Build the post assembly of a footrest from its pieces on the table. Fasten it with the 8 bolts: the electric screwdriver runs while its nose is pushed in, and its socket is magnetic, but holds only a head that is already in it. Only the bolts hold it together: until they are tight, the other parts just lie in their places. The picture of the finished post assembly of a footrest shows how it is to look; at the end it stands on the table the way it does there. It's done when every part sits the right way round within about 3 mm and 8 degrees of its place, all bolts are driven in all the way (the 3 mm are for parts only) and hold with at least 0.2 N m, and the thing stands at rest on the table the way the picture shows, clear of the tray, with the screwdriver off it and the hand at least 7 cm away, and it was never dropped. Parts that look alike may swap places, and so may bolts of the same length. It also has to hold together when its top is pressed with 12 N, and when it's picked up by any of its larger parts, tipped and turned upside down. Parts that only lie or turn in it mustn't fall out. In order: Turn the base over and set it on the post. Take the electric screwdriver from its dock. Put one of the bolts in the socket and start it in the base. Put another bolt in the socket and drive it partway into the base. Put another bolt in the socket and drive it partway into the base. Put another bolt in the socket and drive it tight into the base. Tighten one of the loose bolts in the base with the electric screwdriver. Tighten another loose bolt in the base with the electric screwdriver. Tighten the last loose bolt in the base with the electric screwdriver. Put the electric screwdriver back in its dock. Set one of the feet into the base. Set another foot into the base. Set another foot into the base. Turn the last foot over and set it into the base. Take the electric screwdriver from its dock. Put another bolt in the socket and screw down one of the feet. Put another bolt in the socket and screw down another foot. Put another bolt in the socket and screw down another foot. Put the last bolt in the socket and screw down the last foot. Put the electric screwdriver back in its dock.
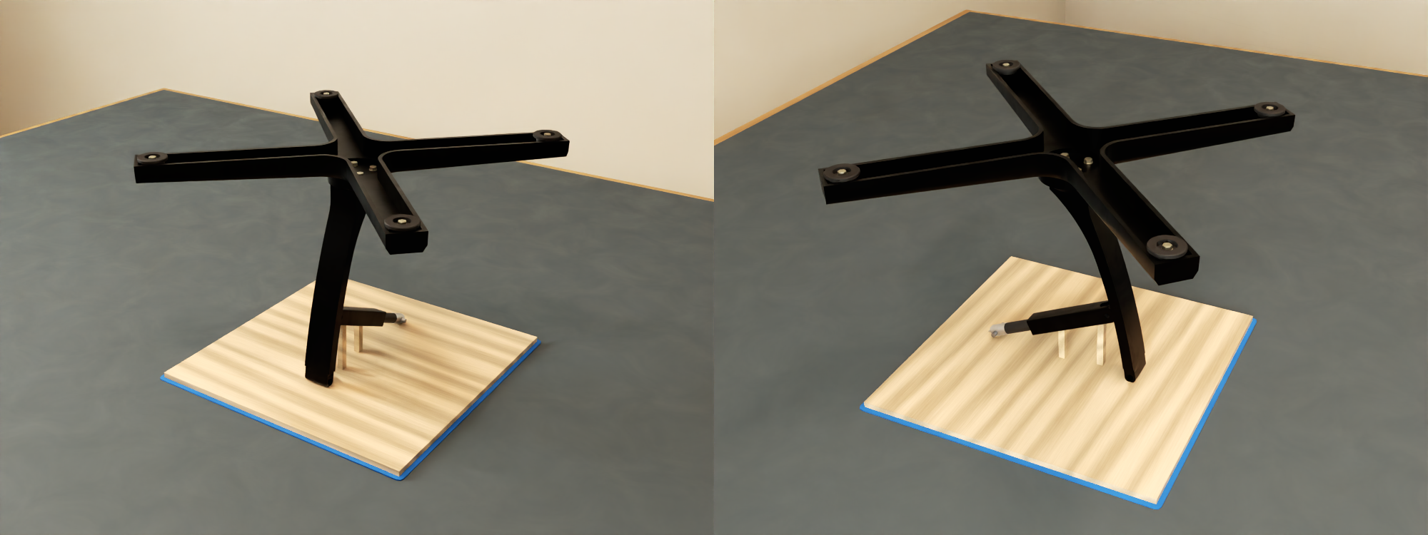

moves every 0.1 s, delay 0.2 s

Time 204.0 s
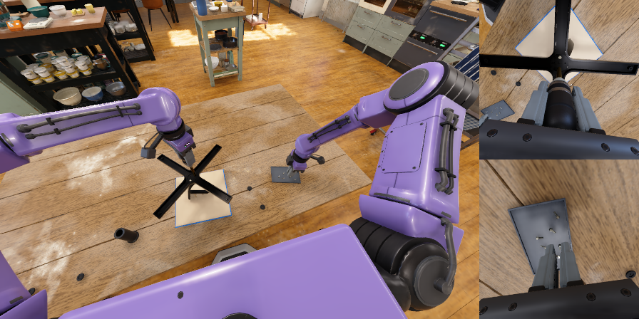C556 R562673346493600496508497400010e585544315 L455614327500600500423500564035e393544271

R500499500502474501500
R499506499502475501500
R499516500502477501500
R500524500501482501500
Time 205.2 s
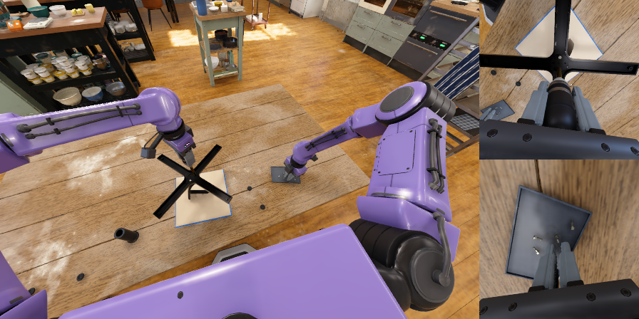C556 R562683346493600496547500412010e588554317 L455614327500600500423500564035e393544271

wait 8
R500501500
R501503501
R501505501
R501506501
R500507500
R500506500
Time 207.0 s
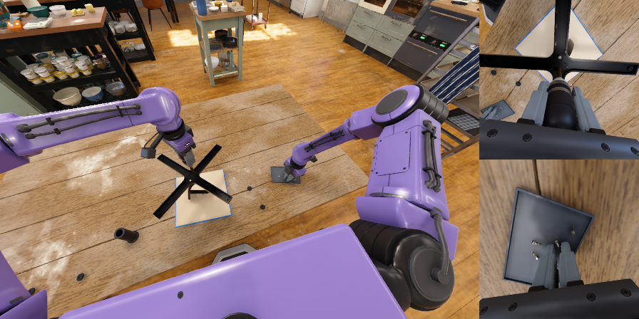C556 R563686346493600496547500412010e588557319 L455614327500600501423500564035e393544272

hold
hold
hold
hold
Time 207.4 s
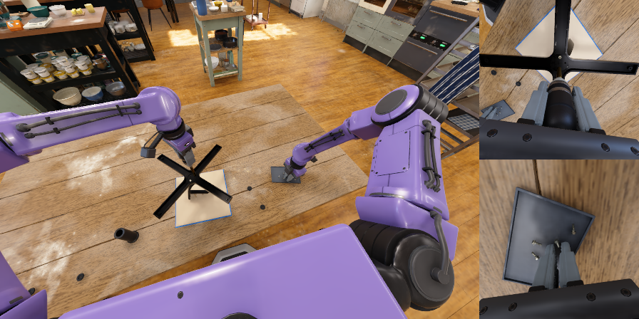C556 R563686346493600496547500412010e588556318 L455613327500600500423500564035e394543271

hold
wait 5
R500501500500499500490
hold
hold
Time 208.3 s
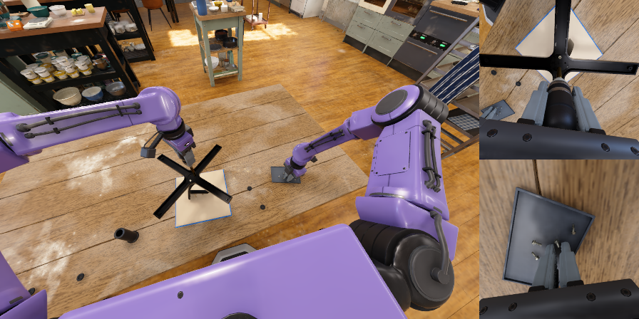C556 R563686346493600496548500412001e588556318 L455613327500600500423500564035e394543271

hold
hold
hold
hold
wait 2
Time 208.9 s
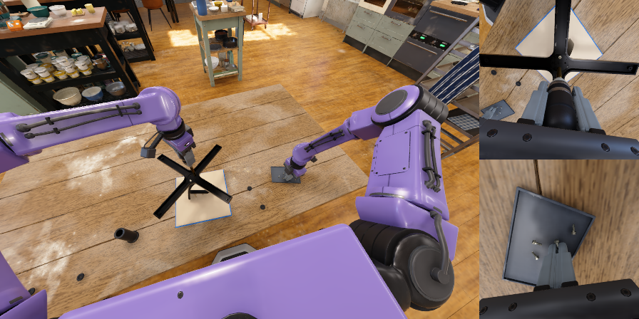C556 R563686346493600496548500412002e588556318 L455613327500600500423500564035e394543271

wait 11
R500499500
R499489500500501500500
R498478500500503501500
R493471499499509502500
R487472496498515504500
R482480495497520506500
R480490495496523507500
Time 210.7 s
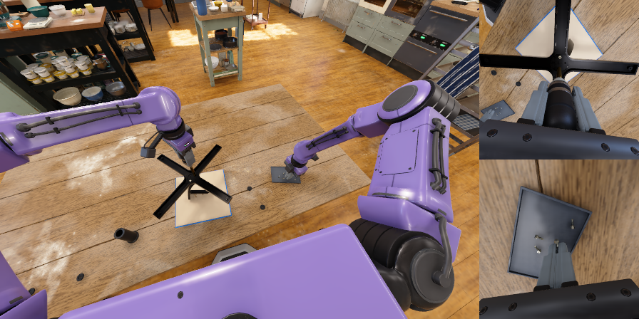C556 R561678346490599496541500409002e589551316 L455613327500600500423500564035e394543271

R479497495496524508500
R479500496495524508500
R480501495495524508500
R480501495494524507500
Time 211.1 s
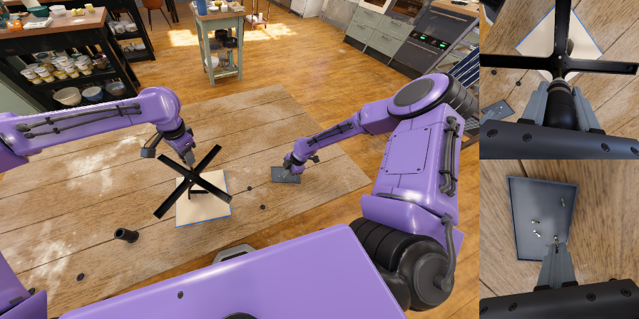C556 R555676344483598496519499402002e590549315 L455613327500600500423500564035e394543271

R480501495494524507500
R480501496493524507500
R480500496493523508500
R480500496492523508500
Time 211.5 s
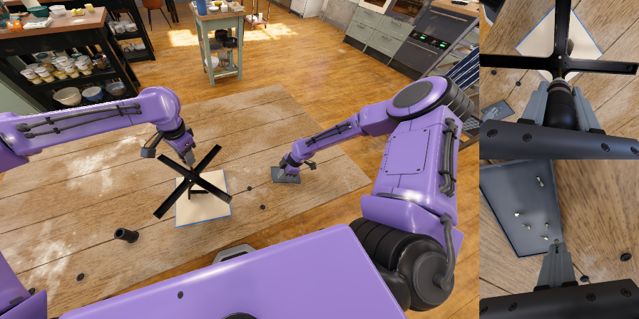C556 R549676343474596495493493400002e591551315 L455613327500600500423500564035e394543271

R481500495492523507500
R481500495491523507500
R480499495490523507500
R480499495490522507500
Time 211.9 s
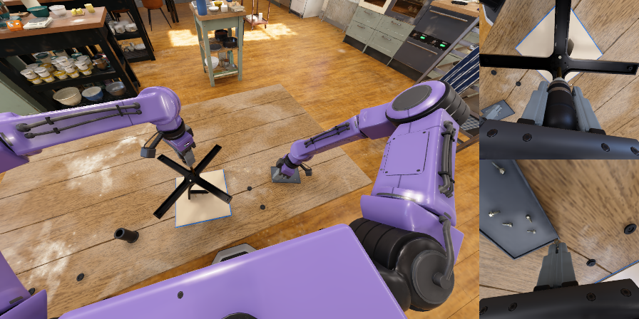C556 R542676341465593495468483407002e592553315 L455613327500600500423500564035e394543271

R480498495489522507500
R480498496489522507500
R481497497489522508500
R481497497488521508500
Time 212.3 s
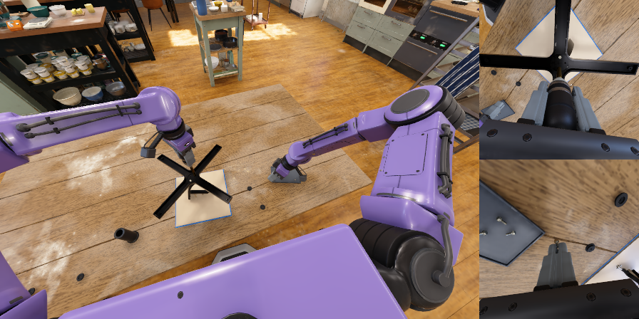C556 R535676340455589494446468422002e593556315 L455613327500600500423500564035e394543271

R482497496487521507500
R481496496487521507500
R482496495486521507500
R482495496486520507500
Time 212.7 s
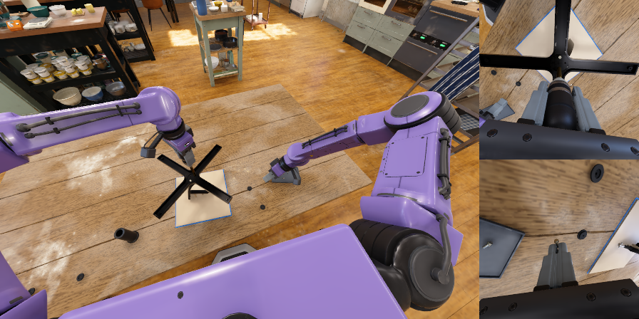C556 R529675339447585494433454442002e595559315 L455613327500600500423500564035e394543271

R482495495485520507500
R482495496485520507500
R482495496485519507500
R483495496484519507500
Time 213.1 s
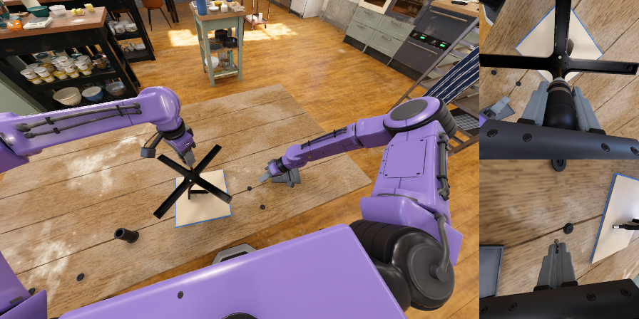C556 R524673338441580494427443464002e596562315 L455613327500600500423500564035e394543271

R483494496484518507500
R483494496483518507500
R483493496483518507500
R484494496482518507500
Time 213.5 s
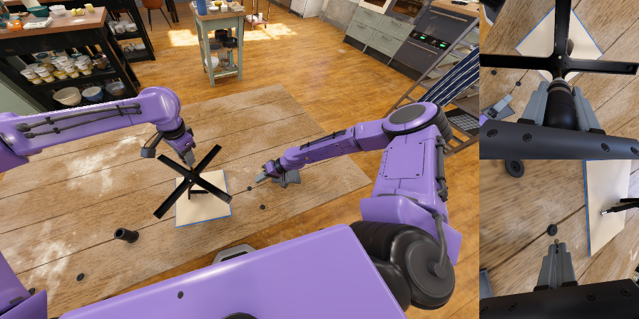C556 R517671336432573494427432494002e597565314 L455613327500600500423500564035e394543271

R485493496482517507500
R486493496481516506500
R486492496481516506500
R486492495481516506500
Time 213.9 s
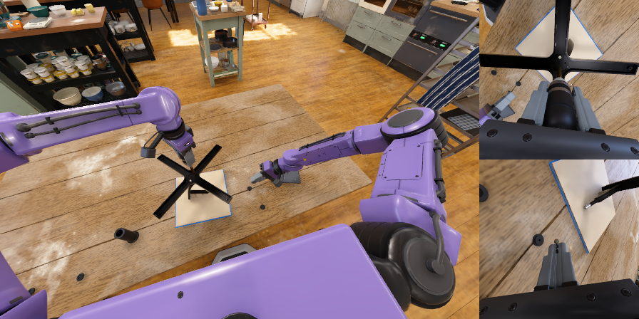C556 R512669335426567493433429521002e598568314 L455613327500600500423500564035e394543271

R486492496481515507500
R486492496480515507500
R486492496480514507500 L500497500
R486491496480514506500 L500491500
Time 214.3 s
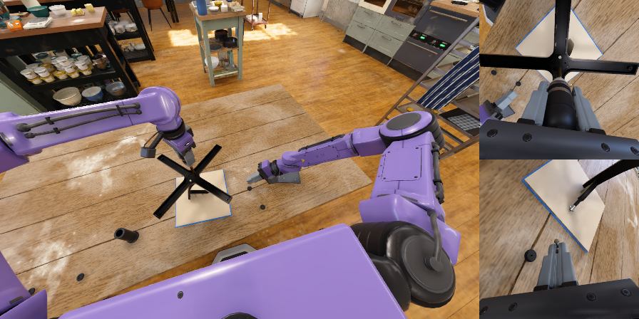C556 R509667334421561493443431544002e599570314 L455613327500600500423500564035e394543271

R486491496479514506500 L502477500500499500500
R486490496479513507500 L507465501500497500500
R487491495478512507500 L523467503500491500500e519481504
R488491496479512507500 L541478505500485500500
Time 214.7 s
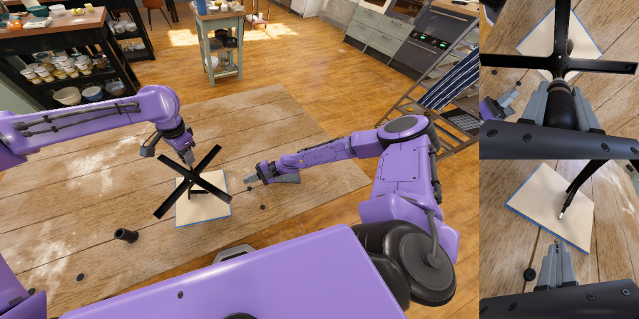C556 R504664333415553492458442570002e599573313 L456608327500600500423500563035e395540270

R488491496478511506500 L554489506500480501500
R489491497478511506500 L560495507500478501500e548485520
R489490497477510506500 L562497506501476500500
R489490496477510506500 L562500506501476500500
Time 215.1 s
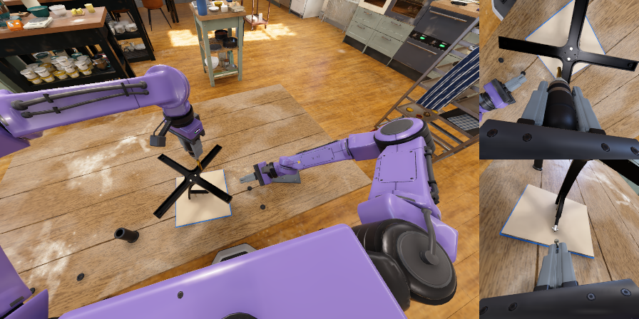C556 R500661332411544492472459587002e598575314 L470603329499600499412500548035e407534275

R489489496477510506500 L558511505501478500500e550498517
R490489496477509507500 L550523505501481500500
R491490497479508506500 L535534503501486499500
R493492497482506505500 L519538502
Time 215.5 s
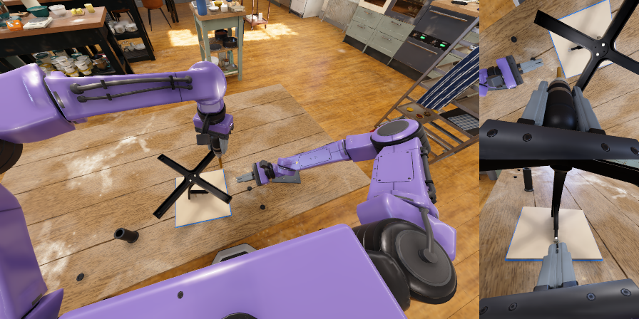C556 R496658331407536491484481597002e597576314 L489605331499600500403499525035e423533281

R494494498487504504500 L507533501
R496496498491503503500 L501525500
L500515499
R499499499 L500507500500500500500
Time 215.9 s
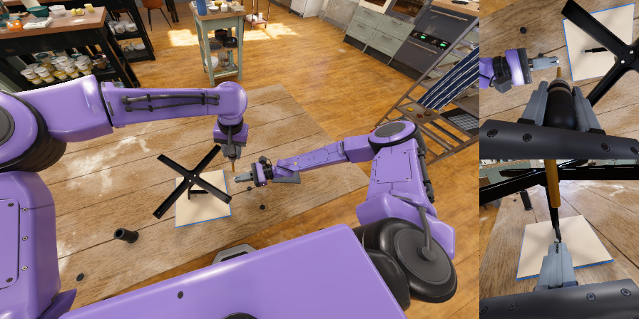C556 R494657331405530491490496599002e597577314 L494615331499600500402499518035e428537284

R500499499499500500500
hold
hold
hold
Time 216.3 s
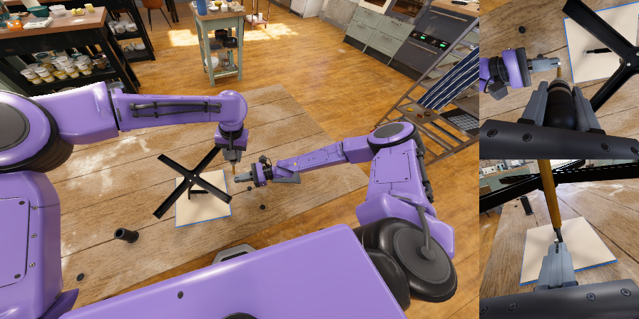C556 R494656331405529491491500600002e597578314 L494618331500600500402500518035e428537285

hold
hold
hold
hold
hold
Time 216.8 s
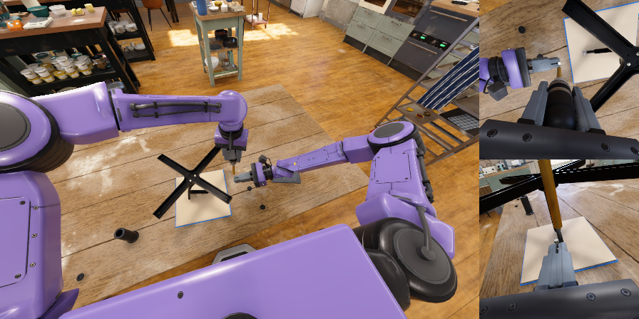C556 R494656331405529491491500600002e597578314 L494618331500600500402500518035e428537285

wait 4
L500501498
L500505496e497504502
L499509495
L499511495
L498511497
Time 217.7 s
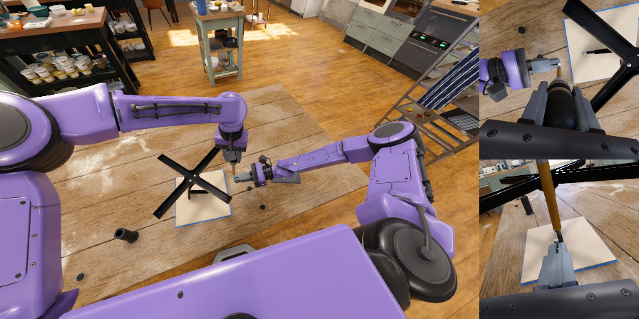C556 R494656331405529491491500600002e597578314 L494620330500600500402500518035e428538285

L499509497
L499507499
L500505499
L500503499
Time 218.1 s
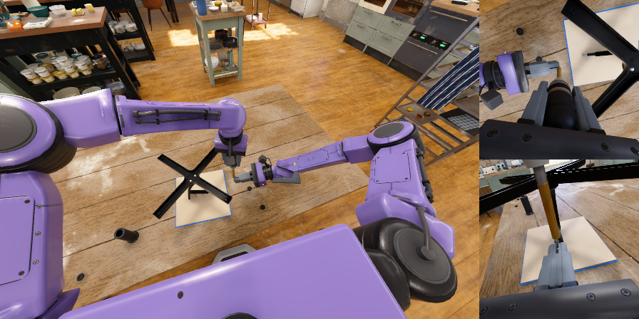C556 R494656331405529491491500600002e597578314 L493623330500600500402500518035e427539286

L500502499
hold
hold
hold
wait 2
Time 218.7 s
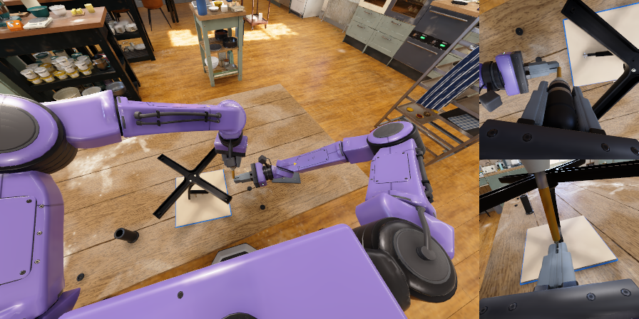C556 R494657331405529491491500600002e597578315 L493624330499600500402499518035e428540286

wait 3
L501501499
L502501499500504500500
L502501499500515500500
L502501499500527500500e494512504
L501500500500535500500
L500500500500539499500
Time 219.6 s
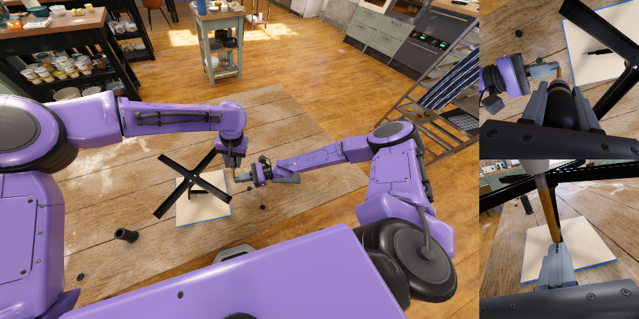C556 R494656331405529491491500600001e597578315 L494624329499600501405499530035e427541286

L500500500499541499500e490517506
L500500500499541499500
L500500500500541500500
L500501500500541500500e492518504
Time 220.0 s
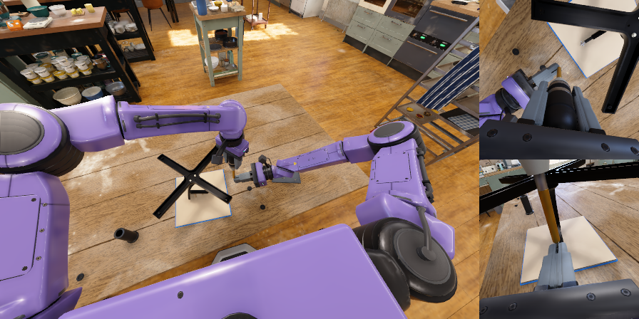C556 R494657331405529491491500600002e597578315 L494624329499600500431499572035e425546288

L501501500500540499500
L500501500500540499500
L500500499500540499500e493518504
L500500499500537499500
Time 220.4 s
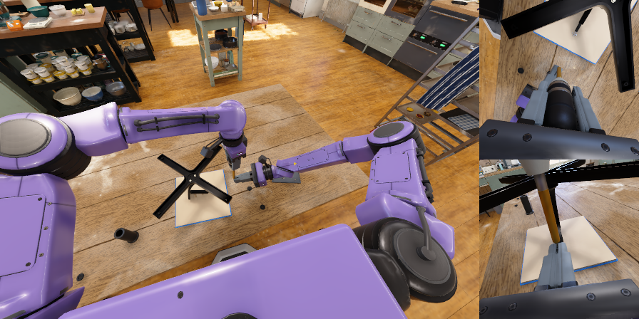C556 R494656331405529491491500600001e597577314 L494624329500600500464500593035e422550289

L500501499500526499500
hold
hold
hold
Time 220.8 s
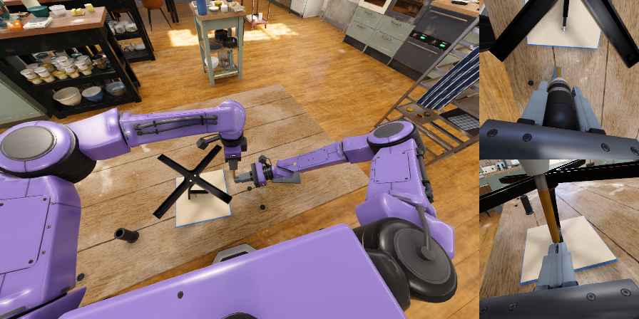C556 R494657331405529491491500600002e597578314 L494624329500600500496500600035e421555290

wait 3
L501500500500498500500
L501500500500488500500
L501500500500476500500
L501500500500467499500e503490498
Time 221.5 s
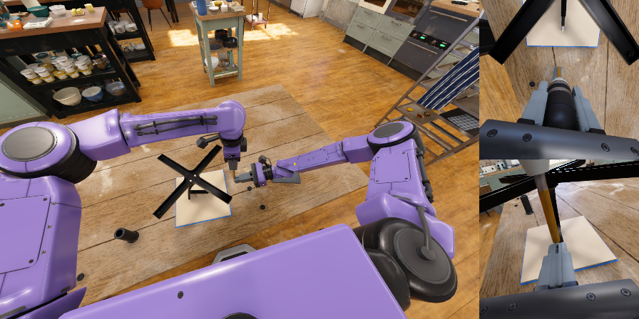C556 R494657331405529491491500600002e597578315 L494624329500600500494500600035e421554290

L500500500500462499500
L500500500501460499500
L501500500501460500500e506486497
L501500500500460500500
